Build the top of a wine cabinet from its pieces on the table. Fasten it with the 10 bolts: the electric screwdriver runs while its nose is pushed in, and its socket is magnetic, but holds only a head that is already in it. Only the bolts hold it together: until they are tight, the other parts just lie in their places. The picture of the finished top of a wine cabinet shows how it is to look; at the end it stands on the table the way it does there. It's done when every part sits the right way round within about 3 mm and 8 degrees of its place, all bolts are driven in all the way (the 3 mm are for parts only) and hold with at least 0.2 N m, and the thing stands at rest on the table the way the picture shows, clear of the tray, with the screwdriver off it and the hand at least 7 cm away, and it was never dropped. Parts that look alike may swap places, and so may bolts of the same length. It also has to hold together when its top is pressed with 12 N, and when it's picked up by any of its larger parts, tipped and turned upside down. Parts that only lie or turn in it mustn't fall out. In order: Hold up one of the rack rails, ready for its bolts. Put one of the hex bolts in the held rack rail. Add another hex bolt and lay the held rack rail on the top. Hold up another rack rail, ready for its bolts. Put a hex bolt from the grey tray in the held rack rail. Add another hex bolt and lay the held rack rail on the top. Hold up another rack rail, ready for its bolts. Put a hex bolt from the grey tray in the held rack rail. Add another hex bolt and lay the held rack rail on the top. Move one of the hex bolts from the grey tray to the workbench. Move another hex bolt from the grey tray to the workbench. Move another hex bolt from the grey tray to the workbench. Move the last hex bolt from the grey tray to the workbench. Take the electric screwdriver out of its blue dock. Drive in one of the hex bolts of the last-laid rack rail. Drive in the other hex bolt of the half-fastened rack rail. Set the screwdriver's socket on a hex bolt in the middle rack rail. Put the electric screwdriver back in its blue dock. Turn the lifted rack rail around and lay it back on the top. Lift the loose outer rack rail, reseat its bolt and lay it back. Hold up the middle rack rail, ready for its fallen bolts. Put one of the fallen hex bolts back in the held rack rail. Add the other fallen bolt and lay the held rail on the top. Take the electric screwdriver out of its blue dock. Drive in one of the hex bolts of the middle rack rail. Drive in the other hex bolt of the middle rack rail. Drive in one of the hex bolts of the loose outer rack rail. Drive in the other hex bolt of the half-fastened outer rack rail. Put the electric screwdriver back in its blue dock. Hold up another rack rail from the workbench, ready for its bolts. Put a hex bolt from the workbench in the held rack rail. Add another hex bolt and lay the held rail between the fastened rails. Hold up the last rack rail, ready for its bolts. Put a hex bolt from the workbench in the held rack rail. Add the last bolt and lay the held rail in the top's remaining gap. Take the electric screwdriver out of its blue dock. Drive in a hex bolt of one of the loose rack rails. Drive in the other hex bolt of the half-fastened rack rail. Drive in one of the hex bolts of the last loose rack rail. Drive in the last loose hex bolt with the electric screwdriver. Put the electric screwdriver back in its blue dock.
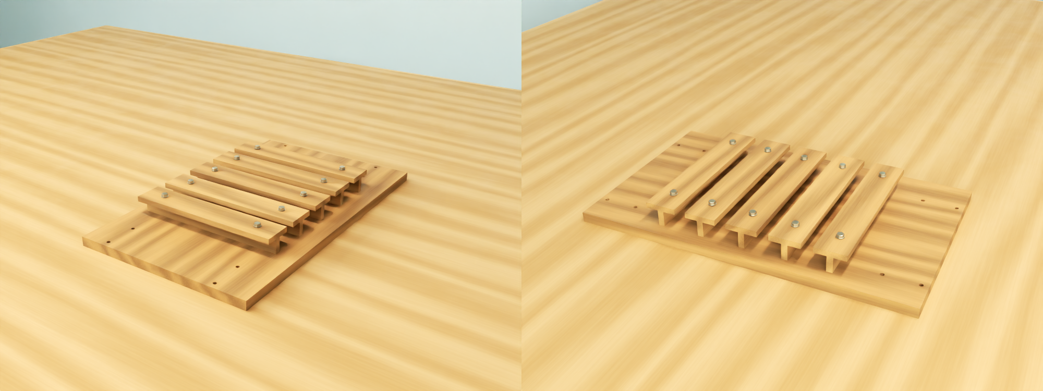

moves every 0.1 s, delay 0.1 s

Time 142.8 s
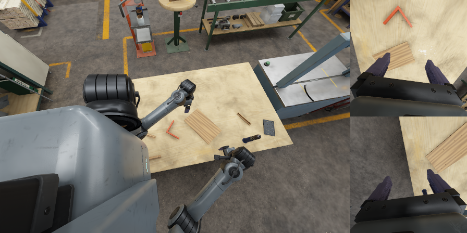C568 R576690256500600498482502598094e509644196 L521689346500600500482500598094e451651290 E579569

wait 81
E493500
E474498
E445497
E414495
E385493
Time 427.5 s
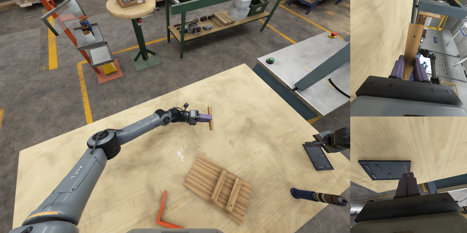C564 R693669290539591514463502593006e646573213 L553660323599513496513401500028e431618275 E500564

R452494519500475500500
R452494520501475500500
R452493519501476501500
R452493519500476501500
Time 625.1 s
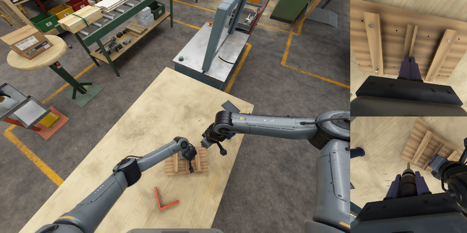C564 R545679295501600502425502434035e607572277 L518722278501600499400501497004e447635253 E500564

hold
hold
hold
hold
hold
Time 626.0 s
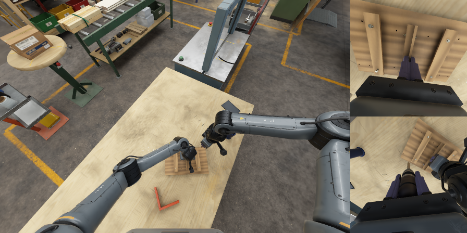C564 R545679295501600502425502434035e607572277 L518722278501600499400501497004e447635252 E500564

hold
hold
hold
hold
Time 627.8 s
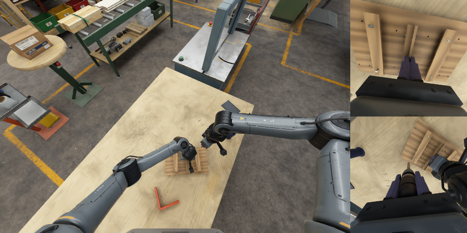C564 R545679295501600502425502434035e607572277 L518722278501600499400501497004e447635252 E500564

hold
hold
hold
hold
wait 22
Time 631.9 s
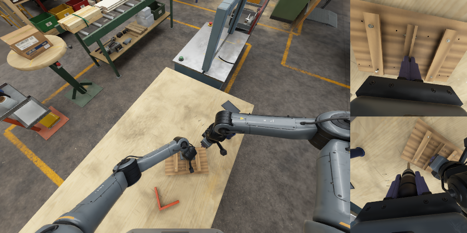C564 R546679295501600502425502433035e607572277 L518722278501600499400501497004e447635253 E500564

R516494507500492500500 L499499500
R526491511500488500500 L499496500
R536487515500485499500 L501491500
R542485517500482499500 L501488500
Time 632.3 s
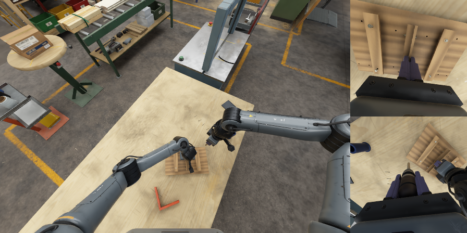C564 R556675299501600502438502422035e615568272 L518720278501600499400501497004e447635252 E500564

R544485518500480499500 L500484500500500503500
R544485519500480499500e517485483 L499480501500500506500
R537488516500484499500 L510478500500501504500e518482520
R525493513500491500500e507493492 L513484499500501502500e517469541
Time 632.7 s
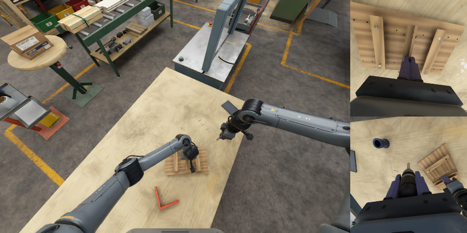C564 R577675304501600502462503408035e625568260 L522717275496600500400496499004e453635254 E500564

R518497507500494500500 L495493500499500506500e514459547
R516495508500495500500 L485495502499499507500e511465531
R517498507500496499500 L490495502499499506500
R521500509500496500500 L497493498499500505500
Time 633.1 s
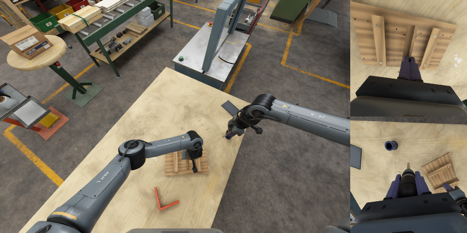C564 R582668311501600502470502405035e624561262 L517709278488599499401488497004e456618269 E500564

R533503513500496500500 L500492499499500504500e512488505
R541506517 L500494501500500503500e511485508
R541508518500499500500 L499497502500500502500
R534508514
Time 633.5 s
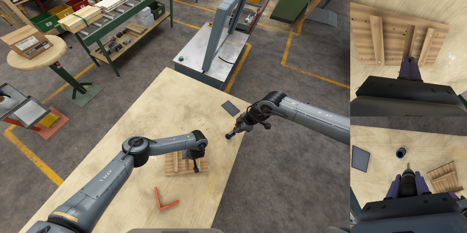C564 R598672317501600501474502404035e626563260 L517707278484599499401484497004e460614271 E500564

R525505510
R516503507501500499500
R507501504
L500500500
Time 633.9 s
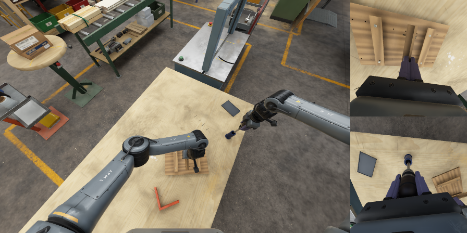C564 R606673321501600502474502403035e626564260 L517707278483599498401483497004e460614271 E500564

hold
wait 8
R501500500
R501503500
R500510500
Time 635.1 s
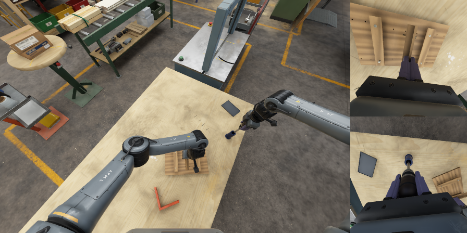C564 R606674321502600502474502404035e626564260 L517707278483599498401483497004e460614271 E500564

R499520500e494507507
R499528500 Le501500500
R501533500e492516509
R501534498
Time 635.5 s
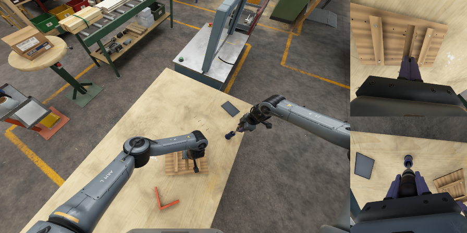C564 R608691317502600502473502404035e625576260 L519714275483599499401483498004e462620269 E500564

R500528501
R501525501e495521503
R500518500
R500513499
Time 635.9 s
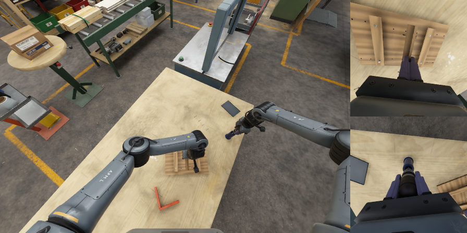C564 R605698320501600502474502404035e620578265 L517708278484599498401484497004e460615271 E500564

R501507501
R501504500
hold
R500500500
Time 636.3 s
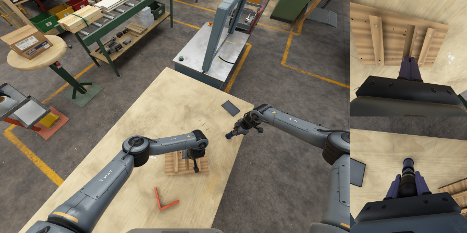C564 R606700321502600502474502403035e619579266 L517707278483599498401483497004e460613271 E500564

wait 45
R500500500500500500525
hold
hold
hold
hold
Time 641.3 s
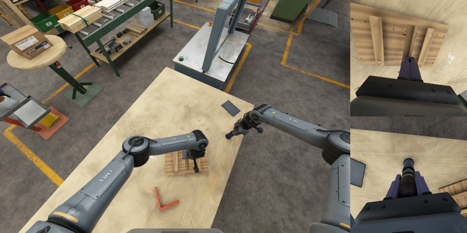C564 R606700321502600502474503404040e619579266 L517707278483599498401483497004e460613271 E500564

hold
R500499500
R500495500 L499498500500503500500
R500489500 L497496501501507500500
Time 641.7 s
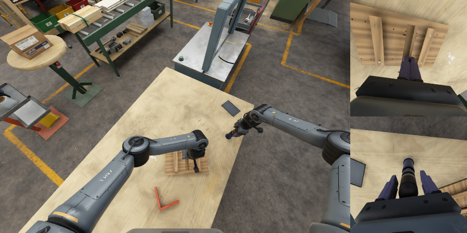C564 R605700321502600502474502403060e619578265 L517707278483599499401483498004e460613271 E500564

R501479500 L494492503501513499500e491488511
R500471500499500501486 L492489504501519498500e489478518
R498464501 L490486505501523498500e487472521
R494462499498501501500 L488484504501526498500e486469521
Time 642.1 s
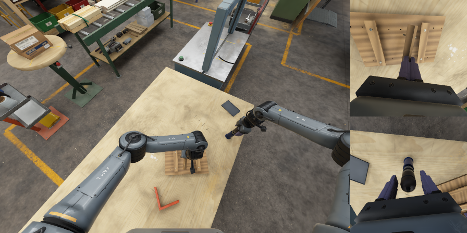C564 R606689321501600502474502404060e623572263 L514703279486599504403485521004e456605278 E500564

R484468496495503502500 L487483504501527498500e484469519
R473477494492505505500 L487484505501527497500
R459486492488507507500 L487484506501527497500
R451492490485509508500 L488484505501528498500e478479511
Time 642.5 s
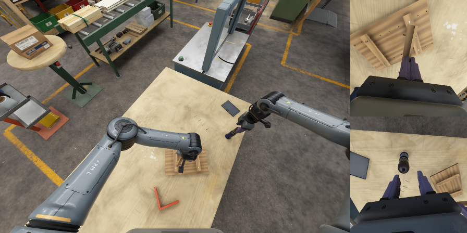C564 R597677318496600493468492405046e621568265 L509696281493599511419488558004e446594285 E500564

R447495490484510509500 L488483505501528498500
R447496489483511509500 L488483505501527497500
R446496488483511510500e474510520 L488484504501527497500
R446496489484510510500 L489484503502527498500e472486503
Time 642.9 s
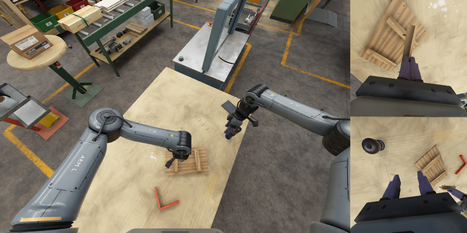C564 R573674313480594471457465417046e610572274 L504688282502599514450489586004e436585288 E500564

R447496490484510509500e474508517 L490484504502527497500
R446496489484510509500 L488485503501527497500
R445493491484510510500 L488483504501528498500
R446494491484510510500e476514510 L489483504502528498500e474479499
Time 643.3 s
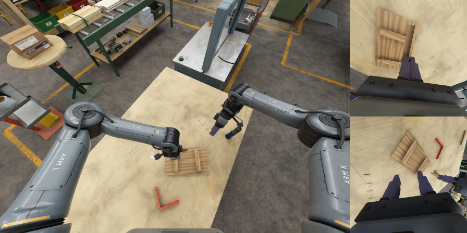C564 R549672308462580454452440436046e599578281 L499681283512598514490488599004e423578289 E500564

R446494491484510510500 L489484504502527497500
R446494491484511510500e480517505 L488485503501528497500
R447494491484511509500 L487484503501528498500
R448493492484510509500 L488483503501527498500
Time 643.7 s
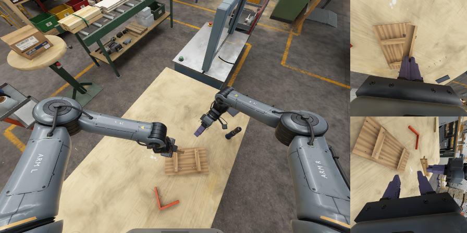C564 R524670303443560444454420461046e589585283 L493674284521597509531485594004e412570287 E500564

R447493493484510510500 L487484502501527497500
R448493494484511510500 L488484502501528497500e479482493
R451493494485510509500e488530493 L488484502502526498500
R457494495487509508500 L490486502502523498500e486485494
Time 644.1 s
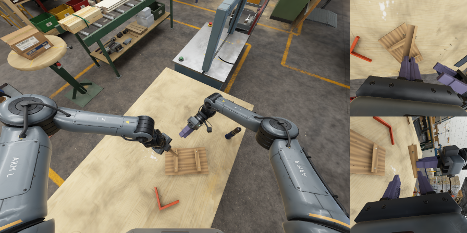C564 R503671297427537443462408490046e583602278 L490671283527596501567481572004e405568282 E500564

R467496495490507506500 L492490500500518498500
R477496498494505504500 L495492501500512499500
R490499500497503502500
R498500500 L500499500500501500500
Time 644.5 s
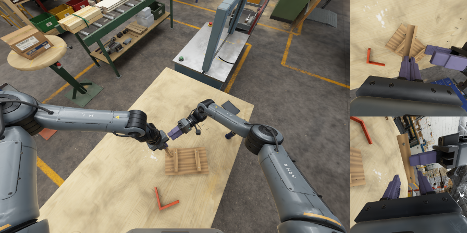C564 R487665298420523445469405505046e578604279 L484663286528596496581479555004e400560282 E500564

R500500500500500500500
R500500500
hold
hold
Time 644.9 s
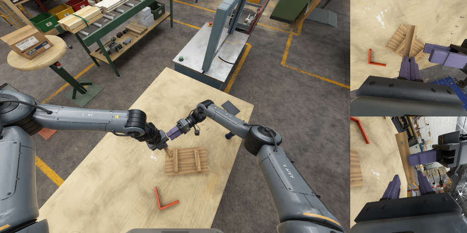C564 R487665298420523445469405505046e578605279 L484662286528596496581479555004e399560282 E500564

R500500500
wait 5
R497500498
R493501496
R489503493501499500500
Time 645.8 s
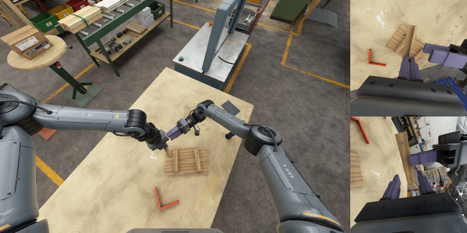C564 R486665298420523445469405505046e577605279 L484663285528596496581479555004e399560282 E500564

R486504491
R486503491
R488502492501500501500
R490502494
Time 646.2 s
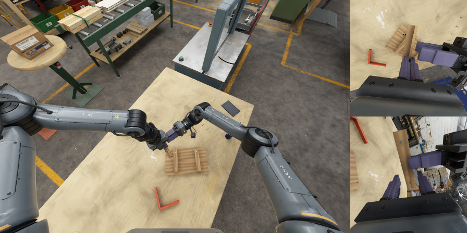C564 R481666294420523444470405504046e576608278 L484663285528596496581479555004e399560282 E500564

R492502495
hold
R499500499
hold
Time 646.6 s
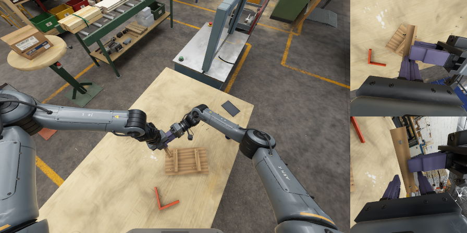C564 R478667292420523444470405503046e575609277 L484663285528596496581479555004e399560282 E500564

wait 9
R500500500500500500460
R500500500500500500460
R500500500500500500460
hold
